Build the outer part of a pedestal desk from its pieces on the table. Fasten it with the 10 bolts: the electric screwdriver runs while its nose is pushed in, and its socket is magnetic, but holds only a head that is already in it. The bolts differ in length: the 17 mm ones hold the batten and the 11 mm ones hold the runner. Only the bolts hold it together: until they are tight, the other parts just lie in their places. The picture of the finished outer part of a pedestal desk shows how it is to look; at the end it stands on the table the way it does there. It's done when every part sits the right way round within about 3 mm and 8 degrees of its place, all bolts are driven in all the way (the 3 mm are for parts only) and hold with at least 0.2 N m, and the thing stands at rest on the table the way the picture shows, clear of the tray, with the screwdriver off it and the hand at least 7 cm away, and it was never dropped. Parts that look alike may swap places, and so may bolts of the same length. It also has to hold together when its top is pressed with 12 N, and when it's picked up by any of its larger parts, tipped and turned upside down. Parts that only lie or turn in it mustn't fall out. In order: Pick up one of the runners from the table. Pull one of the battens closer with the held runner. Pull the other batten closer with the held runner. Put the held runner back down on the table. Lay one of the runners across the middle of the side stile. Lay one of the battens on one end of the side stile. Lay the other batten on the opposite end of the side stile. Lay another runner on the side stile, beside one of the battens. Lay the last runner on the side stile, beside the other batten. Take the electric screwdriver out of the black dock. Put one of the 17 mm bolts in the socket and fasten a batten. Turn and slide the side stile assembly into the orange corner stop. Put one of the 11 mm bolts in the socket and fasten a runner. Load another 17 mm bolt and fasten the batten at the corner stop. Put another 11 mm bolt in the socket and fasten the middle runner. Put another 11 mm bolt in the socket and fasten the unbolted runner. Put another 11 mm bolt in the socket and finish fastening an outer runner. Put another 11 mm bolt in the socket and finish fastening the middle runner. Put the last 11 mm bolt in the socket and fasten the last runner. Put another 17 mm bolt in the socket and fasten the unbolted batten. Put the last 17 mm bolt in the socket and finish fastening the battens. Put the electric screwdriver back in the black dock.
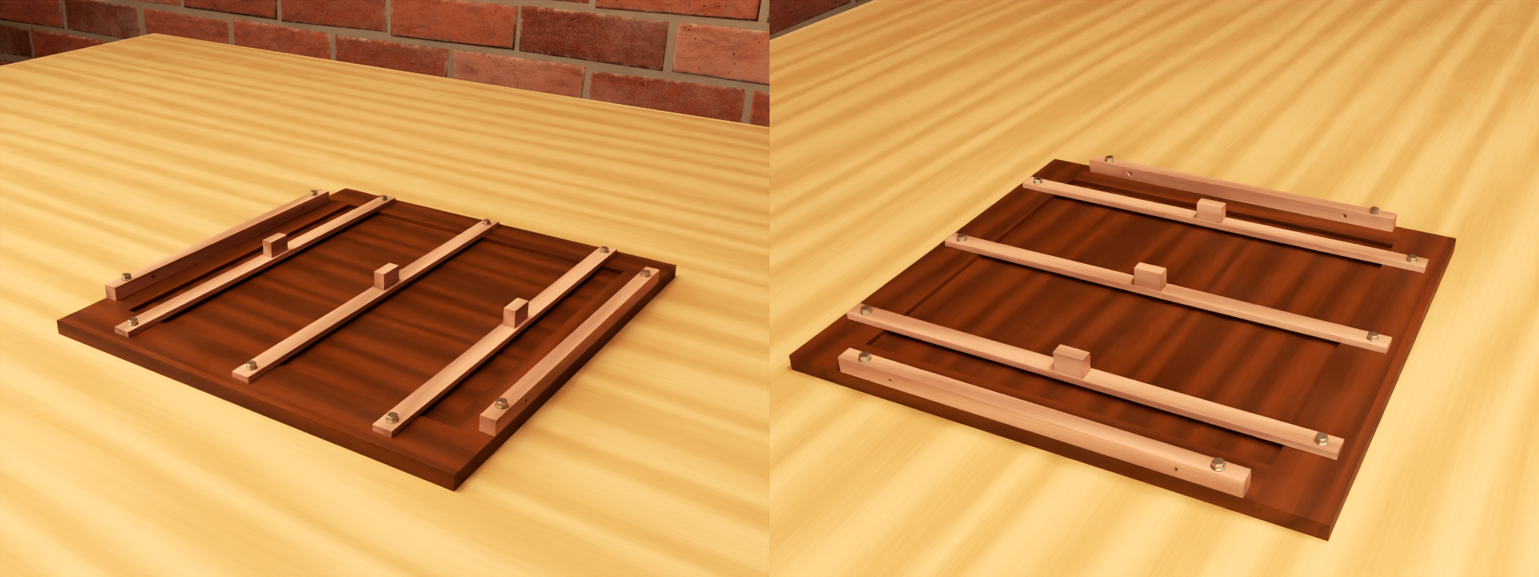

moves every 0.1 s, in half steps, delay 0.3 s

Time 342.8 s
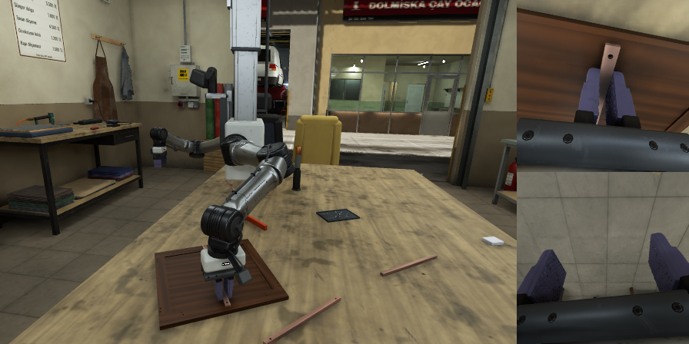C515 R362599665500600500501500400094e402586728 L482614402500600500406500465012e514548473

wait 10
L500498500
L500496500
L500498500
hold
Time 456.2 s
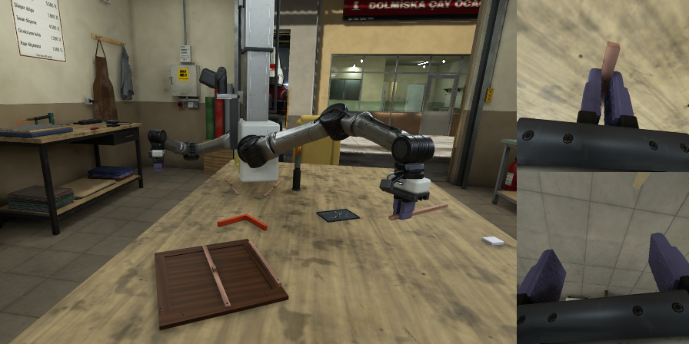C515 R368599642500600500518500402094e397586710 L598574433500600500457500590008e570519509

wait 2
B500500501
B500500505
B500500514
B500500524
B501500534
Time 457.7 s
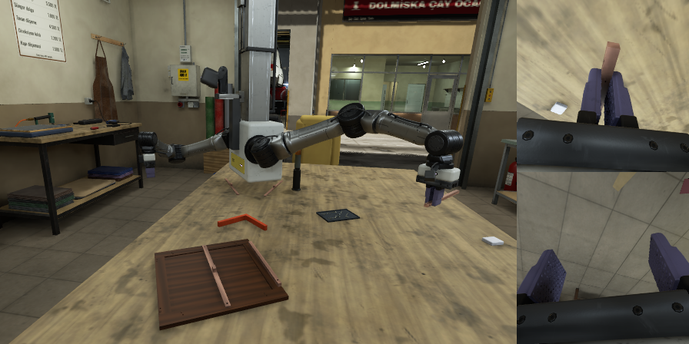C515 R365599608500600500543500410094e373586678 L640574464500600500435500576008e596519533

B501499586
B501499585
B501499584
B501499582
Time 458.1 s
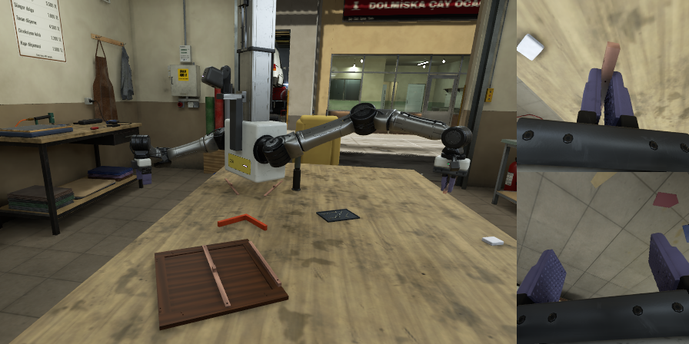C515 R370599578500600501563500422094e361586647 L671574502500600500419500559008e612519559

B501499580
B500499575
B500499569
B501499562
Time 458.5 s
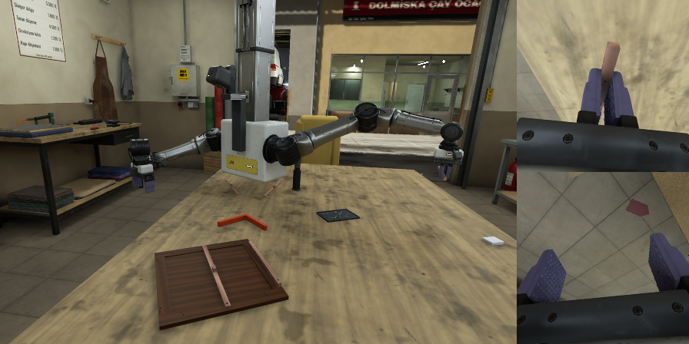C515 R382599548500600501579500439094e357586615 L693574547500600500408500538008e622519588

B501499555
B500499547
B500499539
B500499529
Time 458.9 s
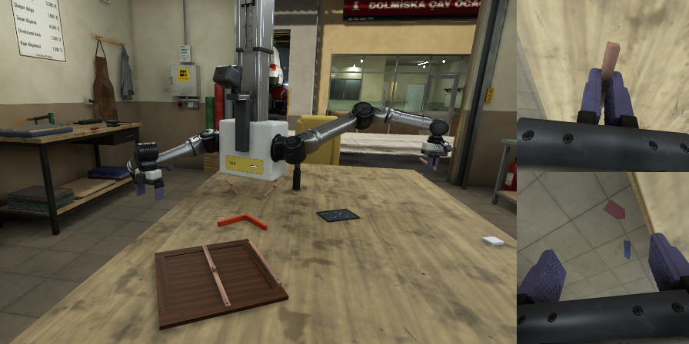C515 R397599528500600501590500456094e359586589 L702574586500600500402500520008e624519612

B500500519
B500500509
hold
hold
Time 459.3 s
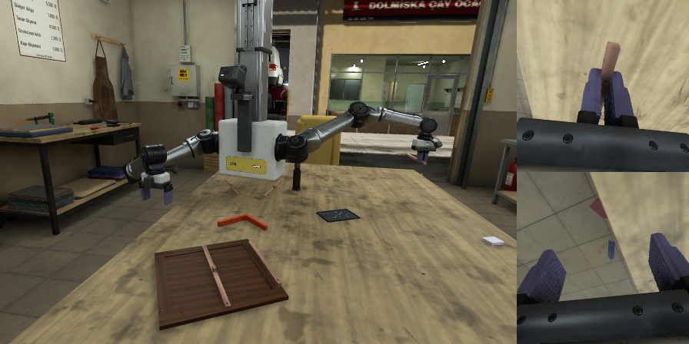C515 R406599518500600500594500465094e362586577 L704574608500600500400500509008e624519623

hold
hold
hold
hold
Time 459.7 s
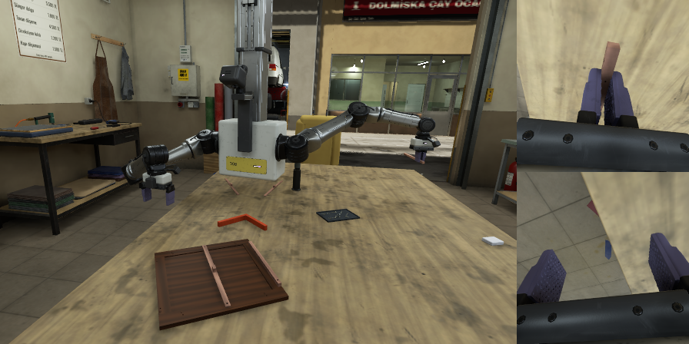C515 R407599517500600500594500466094e362586577 L704574610500600500400500508008e624519624

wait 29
R500500500500500500496
R503498500500498500500 L497498495501504501500
R506492500499496501484e497486497 L492498488500510503500
R511484496497490500500e494472495 L485496471502522504500
R515474495496484502465e492460491 L479492455503532508500
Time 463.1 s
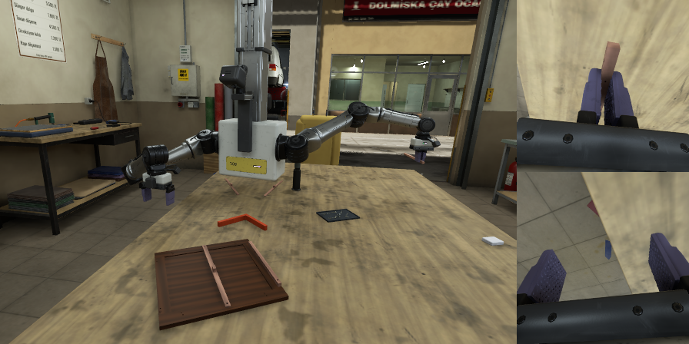C515 R407599517500600500594500466094e362586577 L703574610500600500400500509008e624519624

R522462493496476502500e493448483 L470490434505546512500
R529452491493472502470e495434482 L464486420504558517500
R533446489493468502500e496426480 L458486412504566520500
R536446489493466502482e502422480 L453486411504568522500
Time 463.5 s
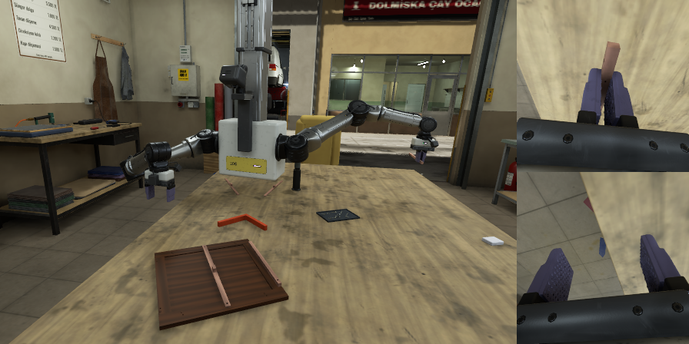C515 R410594517499600498597501477067e361579575 L699572601495600503405494531008e624516621

R539448489492464503500e504422480 L446488410501570523500
R540446488492464503500e507420483 L444488413499568523500
R541452490492466503500e512430484 L437494415497568527500
R541450490492466503500e515430484 L433490419495566527500e508496473
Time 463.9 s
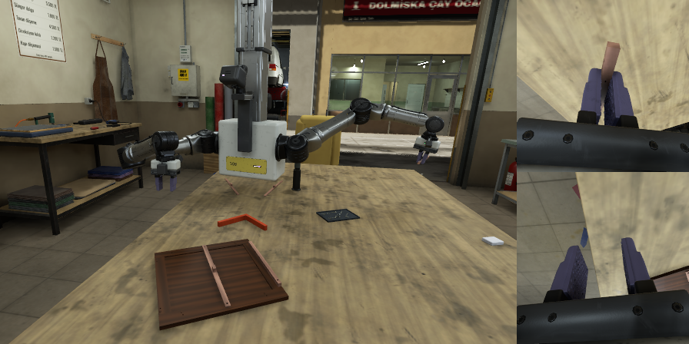C515 R417583514498600492600502501040e361563570 L689569582484598511432481571008e625513614

R539462489492466506500e516442485 L426498421493566529500
R538460491492466506500 L420496424492566530500
R538454488492466506500e523460480 L418490427489564530500
R539460489493466507500 L418496430488560532500
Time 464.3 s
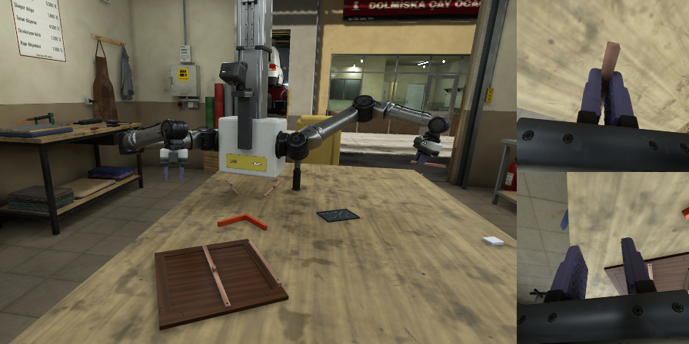C515 R426574512497599486597506525040e364549567 L675568565473594519478475594008e627513609

R539462489493466507500 L415498433488558532500
R538464491493466507500 L410500436486558533500
R538468491492466509500 L407504439484556534500
R538470491492466509500 L403506441482552535500
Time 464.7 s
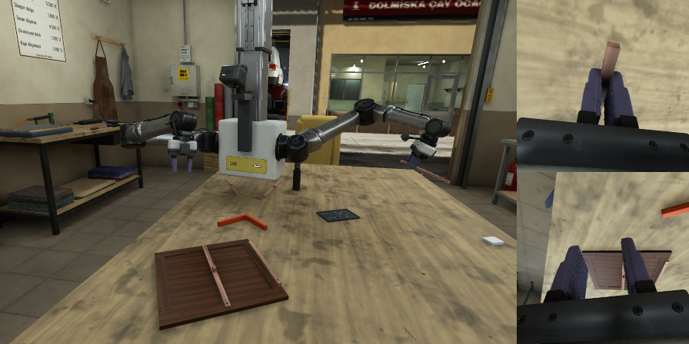C515 R434565510497598480587513548040e369542562 L658567551463589527526482595008e629515605

R541472490492466509500 L403506444482550535500e515526471
R539474489492468509500 L405506448482548535500e508510464
R539476486494468510500 L405506451479546535500
R539474486492466512500 L401506452479546535500
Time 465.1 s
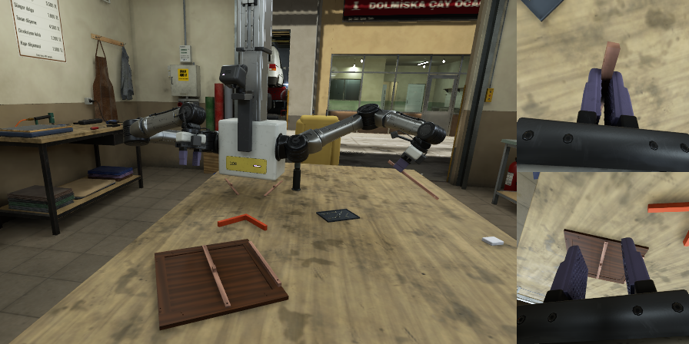C515 R441559508496596474572521566040e375538558 L638568539454582533563503578008e632521599

R539476489492466512500 L399508454478544537500
R539478492492468512500 L398510455478540537500
R539480492492468512500 L398510458478538537500
R541482490494468513500 L398510458479536535500
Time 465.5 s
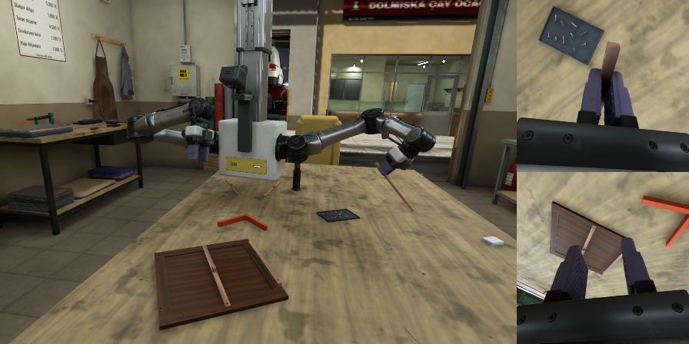C515 R449554505495595468552530580040e381534554 L618569529447575539581530551008e635526592

R539486489494468513500 L398512461478534534500
R538488491492468515500 L396512464477534535500
R536488489492468515500e528480490 L395512468477532535500
R538490491494468516500 L393516470477530535500
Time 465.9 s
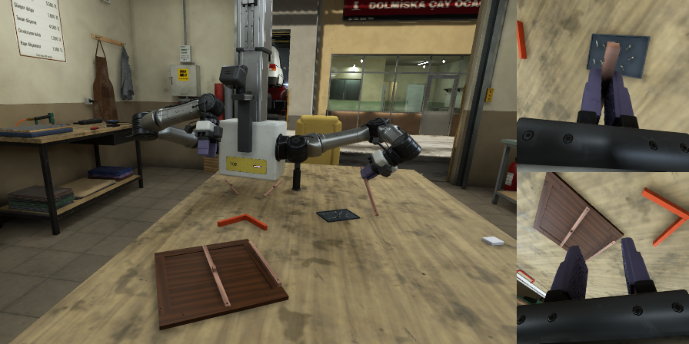C515 R458550503495593463529537588040e388531550 L597572521441567544580556522008e638536581

R536492489494468516500 L393516470477528535500
R538494488492468515500 L395514471477526535500
R538496488492470515500 L396514472477526535500
R538498491493470517500 L398518474475524534500
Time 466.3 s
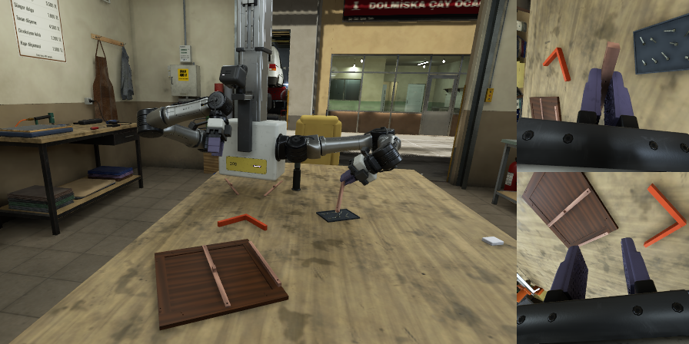C515 R465548501494590457504543590040e394527548 L576575515435560548565576494008e638545568

R539500489494470519500 L398520474475522534500
R539500486494470519500 L396518475475522534500
R539502486493470517500 L395518477476520533500
R540504488493470517500 L391518478476518533500
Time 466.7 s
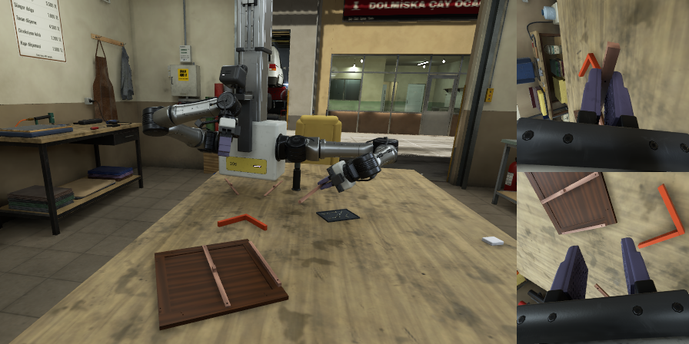C515 R473547499493587451479546586040e401525545 L554578510431552551542586470008e634554552

R539506489494470519500 L391518481476516533500
R541508490494470519500 L395516482478516531500
R538510491493472520500 L408514483480514528500
R538516491493472520500 L423512485483512525500e456534447
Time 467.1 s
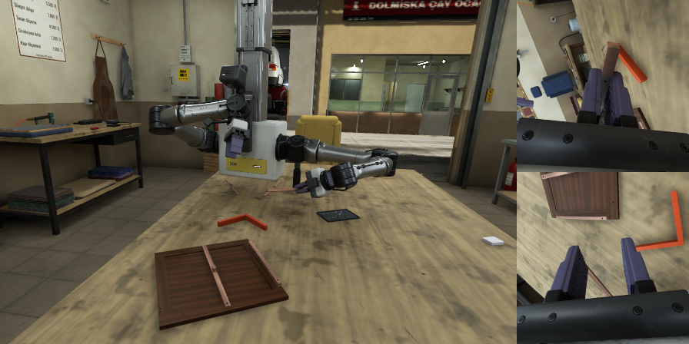C515 R481548496493584446455545577040e408524543 L532581506428544553515586451008e626564536

R533522484494474519500e529498494 L443510489487508518500
R528530477497478516500 L463508494491506510500
R520534472497484513500 L481504497495502506500
R511540472498488509500
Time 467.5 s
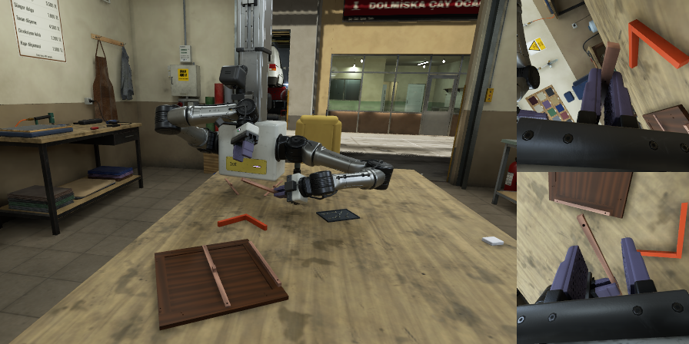C515 R489551493492580441435540564040e414524542 L516584503426538556495580440008e616571525

R504532477498492506500 L499500499
R499524483
R496514489499498501500
R497506495500498500500
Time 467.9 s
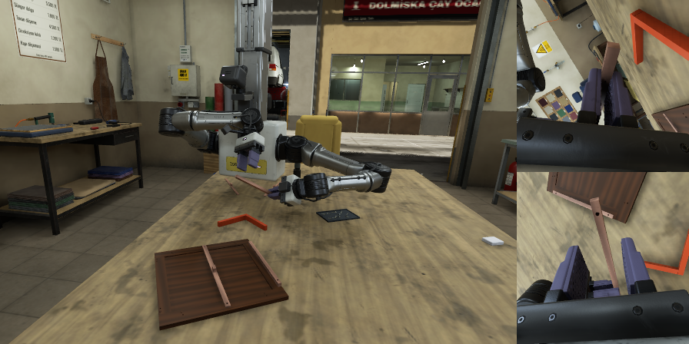C515 R492559488492579439426536557040e417527540 L514585503425537555493578438008e615572524

hold
R500500500
hold
hold
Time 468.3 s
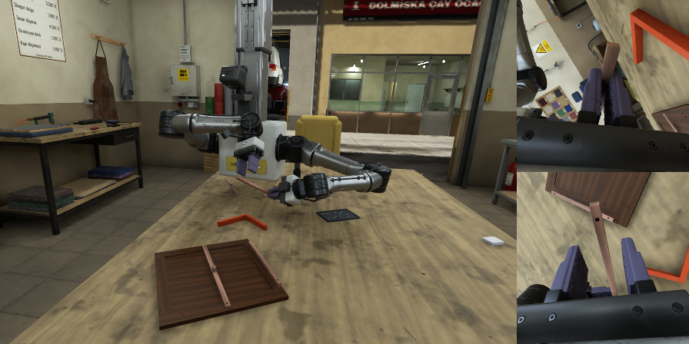C515 R491560486492579439425536556040e417528539 L514585503425537555493578438008e615572524

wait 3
R500502500500500500495
R501506496
R499512492500500500485
R499520486
R499524483500500500494
R499524483
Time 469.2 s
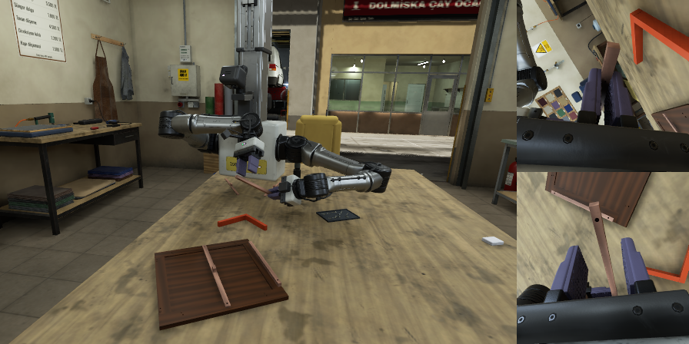C515 R491561486492579439425536556031e417529539 L514585503425537555493578438008e615572524

R499520486
R499514489
R500508494
hold
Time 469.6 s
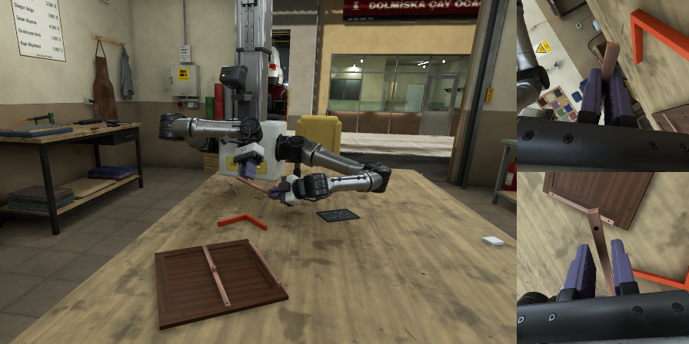C515 R491566483492579439425536556021e418532538 L514585503425537555493578438008e615572524

R500500500499500499503
hold
R500500500500500500500
R500500500500500500496
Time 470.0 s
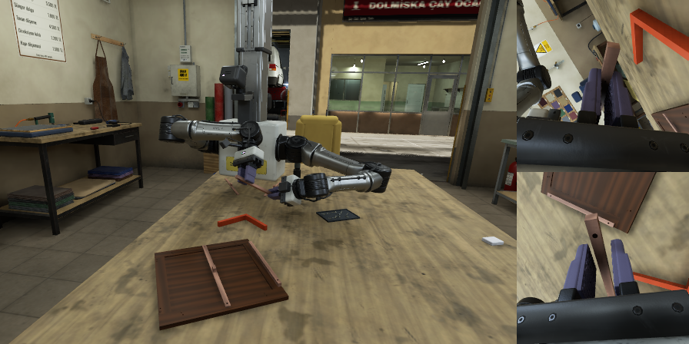C515 R491567482492579439425536556021e418533538 L514585503425537555493578438008e615572524

hold
hold
R500500500500500500506
hold
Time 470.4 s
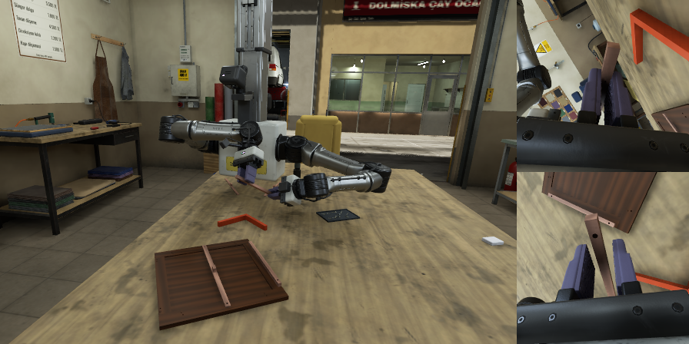C515 R491567481493578438425537556024e418533538 L514585503425537555493578438008e615572524

hold
R500500500500500500497
hold
R500500500500500500497
hold
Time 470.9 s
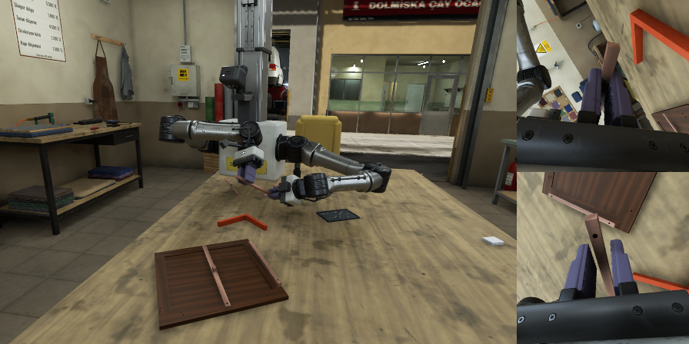C515 R491567481493578438425537556017e418533538 L514585503425537555493578438008e615572524

R500500500500500500497
hold
R500500500500500500497
hold
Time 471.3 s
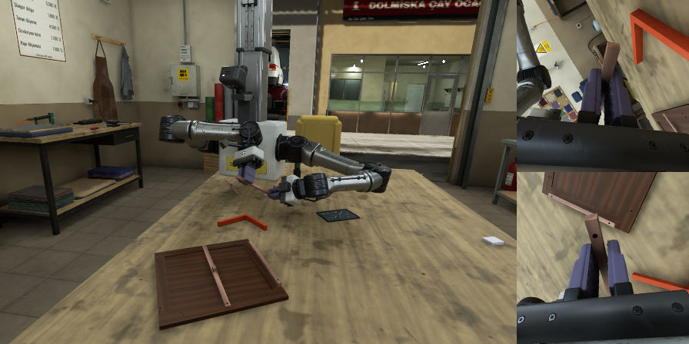C515 R491567481493578438425537556011e418533538 L514585503425537555493578438008e615572524

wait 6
L500500500500500500536
hold
hold
hold
hold
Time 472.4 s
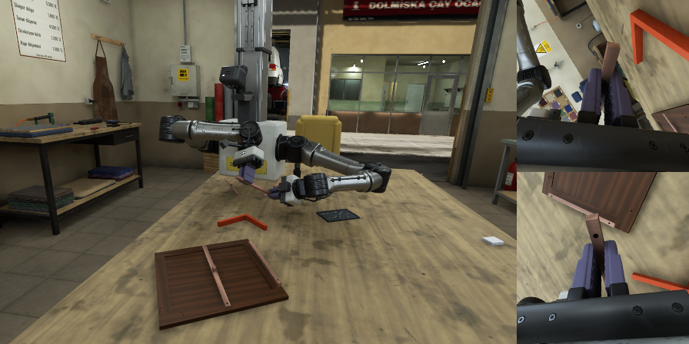C515 R491567481493578438425537556009e418533538 L514585503425537555493578438008e615572524

hold
hold
hold
hold
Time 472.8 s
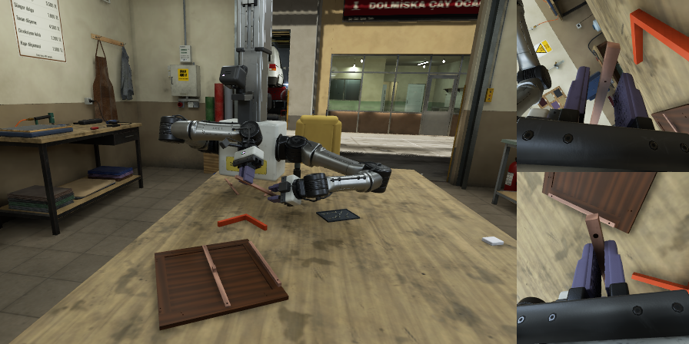C515 R491567481493578438425537556009e418533538 L514585503425537555493578438039e615572524

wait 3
L501500499
L507498495
L514494491
L524488482
L534484474
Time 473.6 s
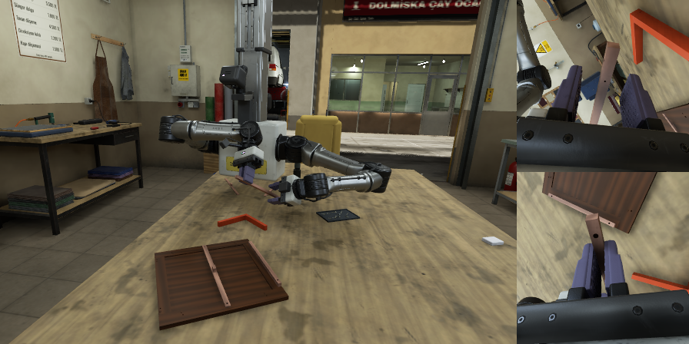C515 R491567481493578438425537556009e418533538 L514584502425537555493578438044e615572524

L538480469
L538480472
L530486478
L518492486
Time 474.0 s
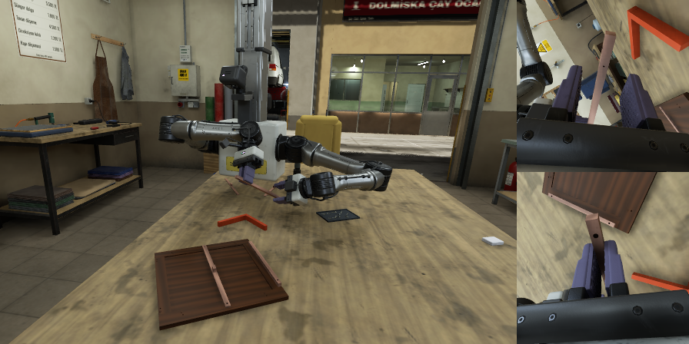C515 R491567481493578438425537556009e418533538 L520581497425537555493578438044e616571525

L507496495
L501498499
hold
hold
